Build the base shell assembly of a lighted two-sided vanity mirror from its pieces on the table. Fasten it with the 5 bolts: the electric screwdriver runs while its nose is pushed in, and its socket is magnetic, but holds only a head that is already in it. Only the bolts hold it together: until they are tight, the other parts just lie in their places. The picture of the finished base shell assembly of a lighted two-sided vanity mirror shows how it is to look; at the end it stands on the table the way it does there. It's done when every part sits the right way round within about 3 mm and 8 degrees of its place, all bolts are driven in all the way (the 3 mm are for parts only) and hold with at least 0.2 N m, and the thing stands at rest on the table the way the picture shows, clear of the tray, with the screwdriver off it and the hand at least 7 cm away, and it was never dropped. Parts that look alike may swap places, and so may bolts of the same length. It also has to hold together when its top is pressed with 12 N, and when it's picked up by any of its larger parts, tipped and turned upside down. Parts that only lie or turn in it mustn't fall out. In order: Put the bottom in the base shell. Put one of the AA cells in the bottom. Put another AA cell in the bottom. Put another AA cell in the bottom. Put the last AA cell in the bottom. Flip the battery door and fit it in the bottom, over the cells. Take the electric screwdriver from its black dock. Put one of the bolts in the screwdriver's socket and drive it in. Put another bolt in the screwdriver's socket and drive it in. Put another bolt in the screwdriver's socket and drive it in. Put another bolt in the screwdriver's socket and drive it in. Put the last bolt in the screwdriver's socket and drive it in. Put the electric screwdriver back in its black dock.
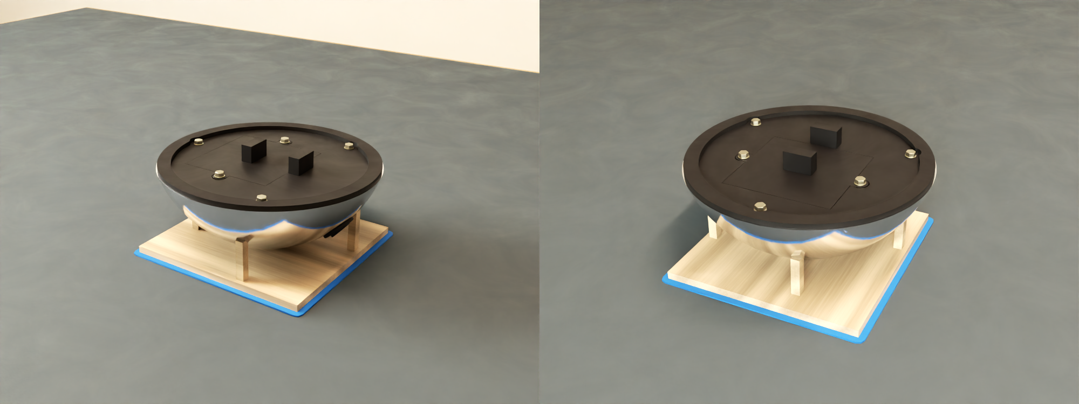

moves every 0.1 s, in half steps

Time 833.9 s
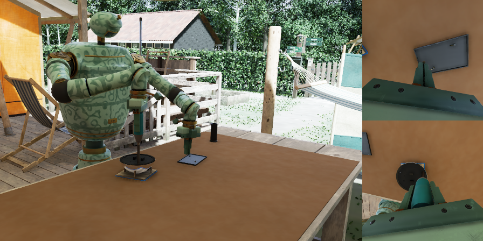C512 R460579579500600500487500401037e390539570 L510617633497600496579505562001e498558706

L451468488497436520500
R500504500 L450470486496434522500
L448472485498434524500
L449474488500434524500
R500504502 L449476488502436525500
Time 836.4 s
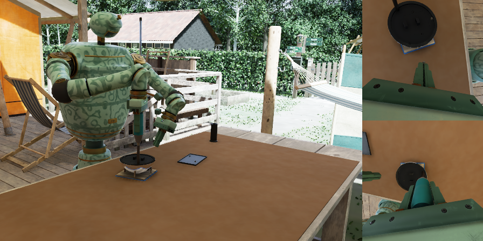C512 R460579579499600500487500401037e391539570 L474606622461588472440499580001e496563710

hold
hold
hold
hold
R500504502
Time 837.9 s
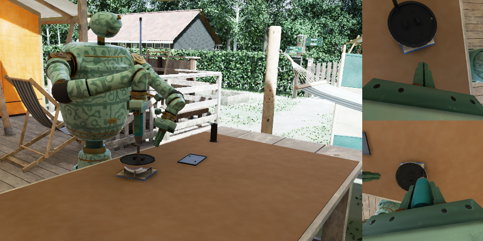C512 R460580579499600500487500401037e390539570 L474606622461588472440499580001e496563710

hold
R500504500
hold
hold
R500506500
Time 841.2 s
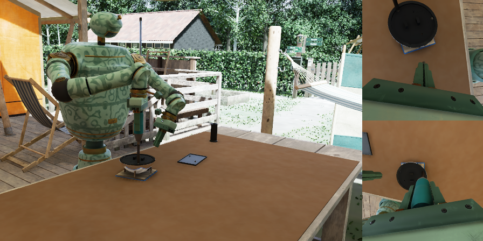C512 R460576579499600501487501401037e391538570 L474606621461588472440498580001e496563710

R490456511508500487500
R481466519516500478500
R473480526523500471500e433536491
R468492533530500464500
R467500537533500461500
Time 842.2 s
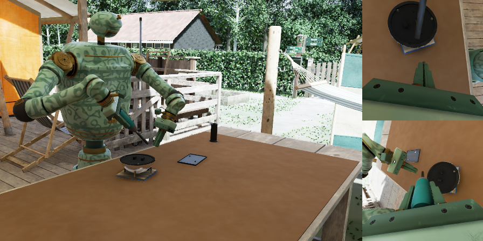C512 R448576596556570544504551414037e351559574 L474606622461588472440499580001e496563710

R488524537523500471500
R496516526515500480500
R499510516508500489500
R501504508
hold
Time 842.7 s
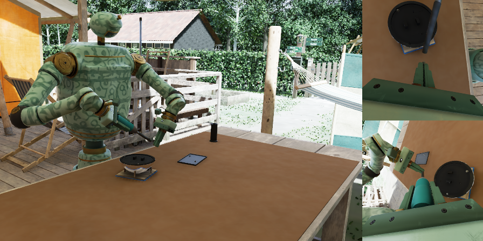C512 R447579601564558550511558419037e343568582 L474606622461588472440499580001e496563710

hold
R498498502
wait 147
R502500502
R503504507
R506510511
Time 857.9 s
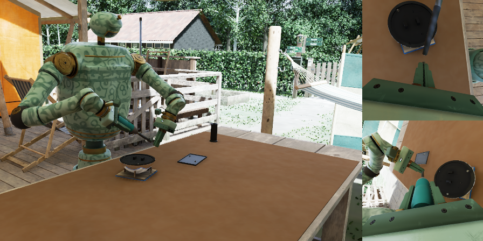C512 R448580602564559550510558419037e344569583 L474606622461588472440499580001e496563710

R510512516
R510512516502500498500
R508510512
R507508509 L500498502
R505506507
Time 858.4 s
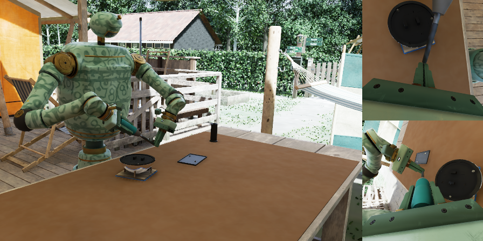C512 R450583605564558550511558419037e346572585 L474606622461588473440499580001e496563711

R505504507
R507506507
R507506507
R507504505
R505504505
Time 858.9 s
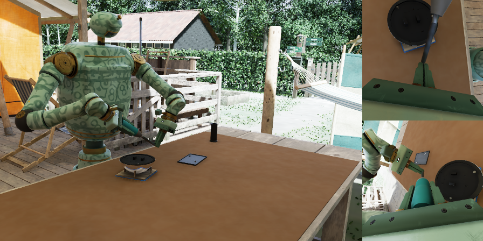C512 R452584605564558550510558419037e347573585 L475607622462588473440498580001e497563711

hold
hold
hold
R501498504
R500496502
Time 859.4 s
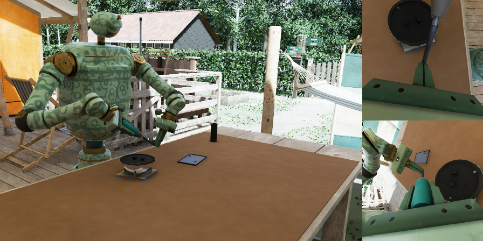C512 R451585605564558550511558419037e347572585 L475606622461588473440498580001e497563711

R498496502
hold
hold
R502498502
hold
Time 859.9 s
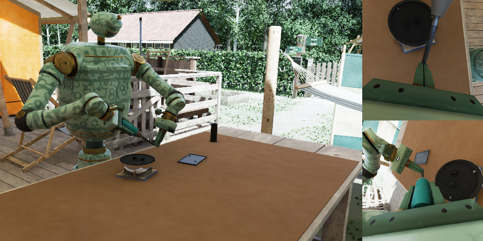C512 R451584605564558550511558419037e347572585 L475606622461588473440499580001e497563711

hold
hold
hold
hold
hold
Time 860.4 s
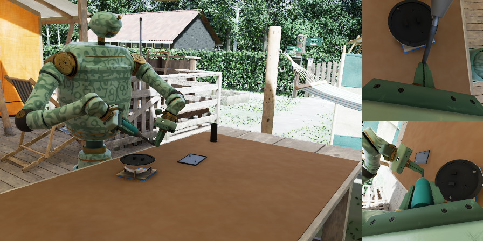C512 R451584605564558550511558419037e347572585 L475606622461588473440499580001e497563711

hold
hold
hold
hold
hold
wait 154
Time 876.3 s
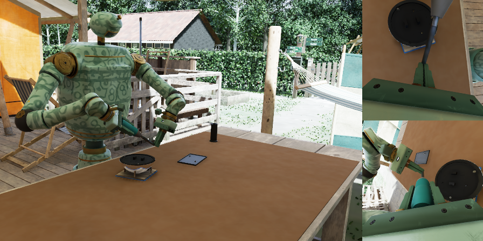C512 R451584605564558550511558419037e347572585 L474606622461588473440499580001e497563711

L496498497500500502514
L496498497500500502510
hold
hold
R496496499
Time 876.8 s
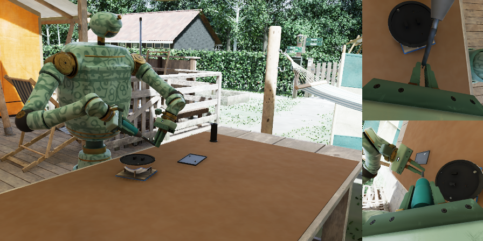C512 R452585605564558550511558419037e347573585 L474606622460588473440498580011e496563710

R492492497
R489486492498500502500
R490478488495500505500 L500498502
R494470487490500511500 L501494504
R506468491484500522500 L505486507498502498500
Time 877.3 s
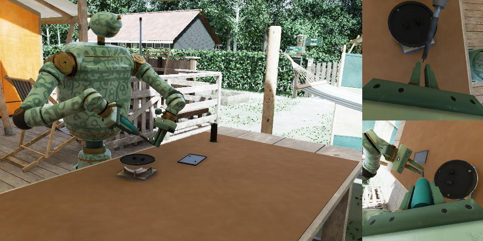C512 R450581603562562548508556417037e347568581 L474606622460588473440498580011e497563711

R521464495477500531500e575452452 L512478510499506496500
R533464497471500538500 L522476512497514491500
R540468501469500541500 L532480513494526487500
R544470505467500541500 L539492511491540480500
R547472508467500541500 L545502510488552474500
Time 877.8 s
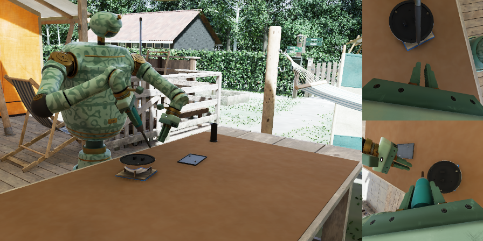C512 R458574602534589528493533406037e373552570 L481601625464590475456507590011e499559711

R547478508467500541500 L547506510488558472500
R547488510467500539500 L549508510490560472500
R541496509472500532500 L549510508490560474500
R533502508480500525500 L549510508492560474505
R519506505488500514500 L549510510494562475500
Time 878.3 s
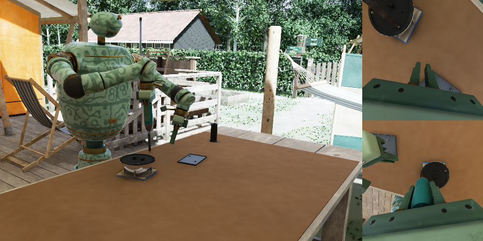C512 R469573604502600504486504401037e402534574 L494604627475595483512520597017e500557709

R508506503493498505500e520502513 L549510510496562475507
L549514508496564477500
R500498500500500500500 L548516506497564479500
R500496500 L547518508499564480500
L547518508499564480500
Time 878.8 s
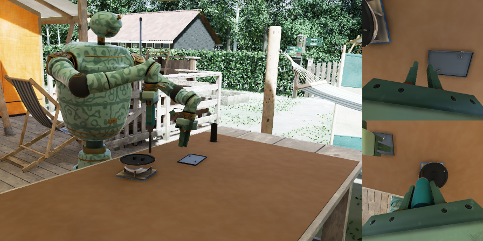C512 R470574604500600501487501401037e405534576 L507609629487599491566515574024e499555705

R498496502 L549518510501564480500
L549518510503562482500
L547522510505562485500
L541526507504556487500
L530530505504540488500
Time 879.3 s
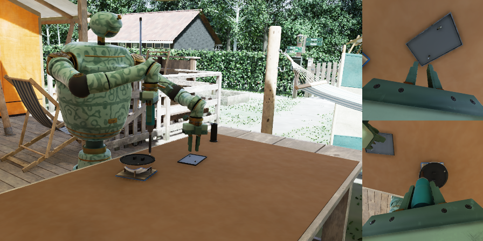C512 R470574604500600501487501401037e405534576 L520614632498600498596502528024e497554700

L519532505503526492500
L510526504501512496500
L504518501
hold
L498502502500500500500
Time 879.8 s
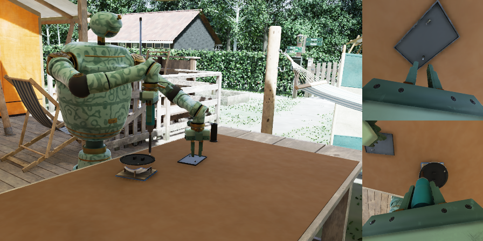C512 R470574604500600501487501401037e405534576 L523620632502600499599498516024e495555698

hold
hold
hold
hold
hold
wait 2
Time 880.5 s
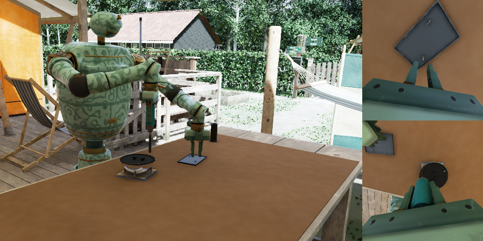C512 R470574604500600501487501401037e405534576 L523621632502600500599498516024e495555698

hold
L500498500
hold
hold
hold
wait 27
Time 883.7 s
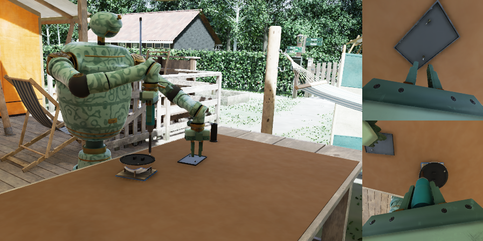C512 R470574604500600501487501401037e405534576 L523620632502600499599498516024e495555698

hold
hold
hold
hold
hold
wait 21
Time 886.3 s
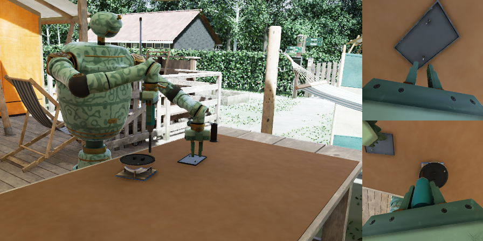C512 R470574604500600501487501401037e405534576 L523620632502600499599498516024e495555698

hold
hold
hold
hold
hold
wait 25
